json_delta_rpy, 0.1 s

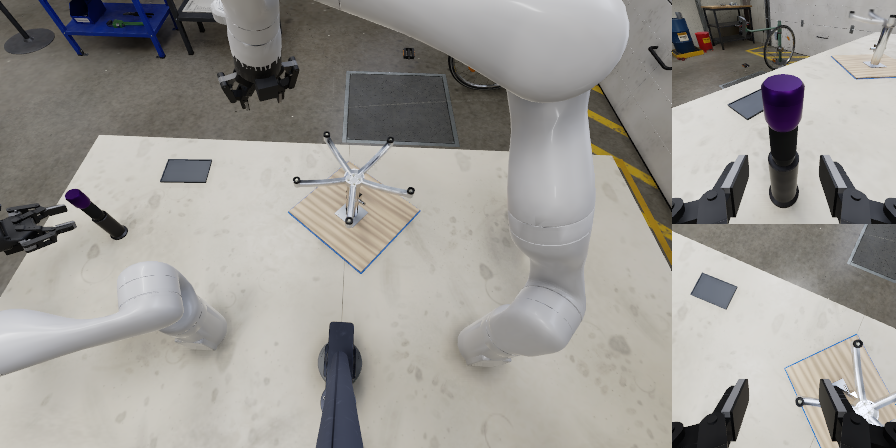R 421 176 1169, 36 19 -91, 43 -90 -1, 58. L 277 705 907, 66 -65 -37, -71 -71 0, 58. Camera -93 4 1570, 51 3 -86, 6 -100 0

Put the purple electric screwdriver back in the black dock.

{"done": true}
